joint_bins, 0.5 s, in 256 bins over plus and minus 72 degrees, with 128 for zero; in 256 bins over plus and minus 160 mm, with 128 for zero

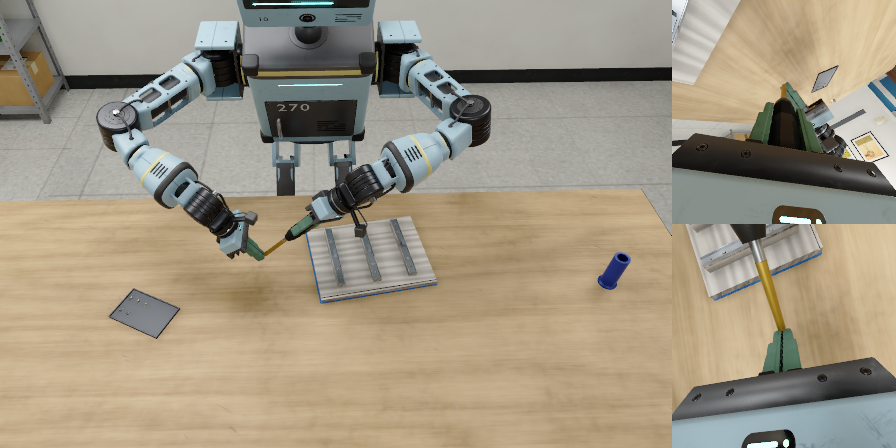R joints 114 45 -103 97 -70 51 -49, 525 -142 845, 0 53 -85, 100 0 0, 1. L joints 122 28 -103 94 121 -40 89, 527 -29 939, -1 -71 -70, 64 -54 55, 29. Torso joints 394. Base. Camera 1385 19 1871, -68 3 -73, 4 100 0

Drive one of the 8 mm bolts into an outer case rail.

128 128 128 128 128 128 128 0 136 126 116 129 140 136 179 1 128 128 128 128
